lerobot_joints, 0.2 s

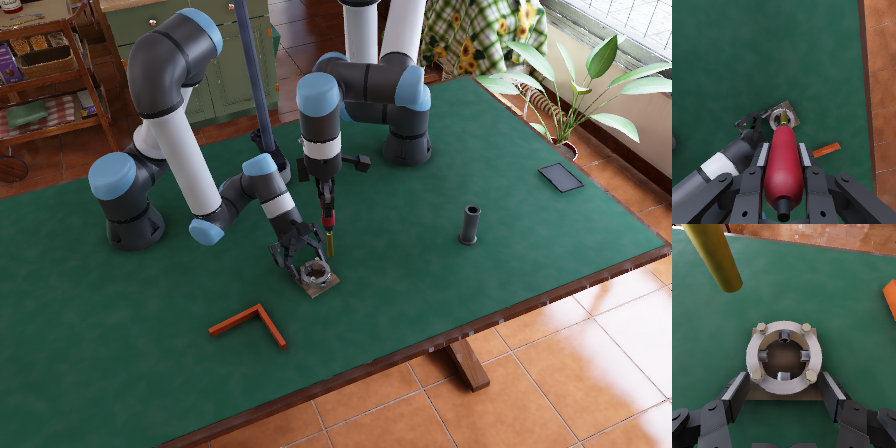R joints 42 30 139 207 108 22, 392 -36 784, 64 17 -75, 25 -97 0, 75. L joints 34 9 94 102 90 109, 440 7 1019, 0 1 -100, 97 -26 0, 30. Camera 1264 -282 1825, -66 25 -71, 38 92 -4
{"right_j1.pos": 42.4, "right_j2.pos": 30.4, "right_j3.pos": 139.4, "right_j4.pos": 207.5, "right_j5.pos": 108.2, "right_j6.pos": 21.9, "right_grip.pos": 88, "left_j1.pos": 33.7, "left_j2.pos": 8.7, "left_j3.pos": 93.5, "left_j4.pos": 101.7, "left_j5.pos": 90.3, "left_j6.pos": 108.7, "left_grip.pos": 35}

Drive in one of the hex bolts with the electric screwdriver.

{"right_j1.pos": 42.2, "right_j2.pos": 32.1, "right_j3.pos": 139.3, "right_j4.pos": 208.1, "right_j5.pos": 107.5, "right_j6.pos": 21.9, "right_grip.pos": 82, "left_j1.pos": 34.4, "left_j2.pos": 10.3, "left_j3.pos": 95.7, "left_j4.pos": 105.8, "left_j5.pos": 90.2, "left_j6.pos": 109.4, "left_grip.pos": 18}
